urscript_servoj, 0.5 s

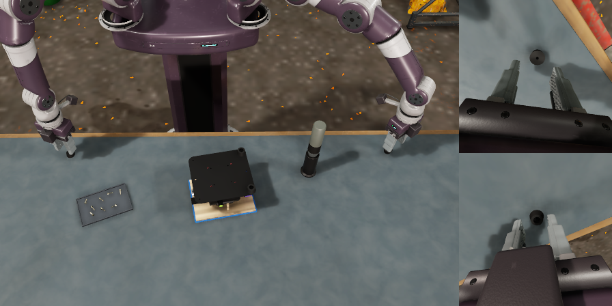R joints 35 45 33 97 -1 6 -14, 335 -381 49, 0 0 -100, -35 -94 0, 36. L joints 57 72 14 49 0 44 -22, 347 631 57, 0 0 -100, -57 82 0, 46. Torso joints 764. Base. Camera 1145 117 1101, -59 1 -81, 2 100 -1
servoj([0.6116, 0.7869, 0.5698, 1.6909, -0.0197, 0.0972, -0.2395]) # right
rq_move(157) # right
servoj([0.9949, 1.2650, 0.2378, 0.8636, -0.0009, 0.7723, -0.3921]) # left
rq_move(130) # left
set_torso([0.764])
set_base([0.000, 0.000, 0.0000])

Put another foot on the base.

servoj([0.6215, 0.8755, 0.5969, 1.6311, -0.0429, 0.0394, -0.2262]) # right
